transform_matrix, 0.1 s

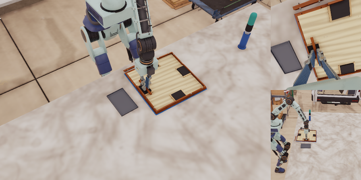R 499 -107 36, 0 0 -100, 6 100 0, 9. Base. Camera 1214 -636 1099, -53 34 -78, 56 83 -1
matrix: -0.998 0.061 0.001 0.499 0.061 0.998 0.001 -0.107 -0.001 0.001 -1.000 0.036; gripper: 0.009
base: 0.000 0.000 0.000

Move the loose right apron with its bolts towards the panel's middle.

matrix: -0.998 0.061 0.001 0.500 0.061 0.998 0.001 -0.107 -0.001 0.001 -1.000 0.036; gripper: 0.024
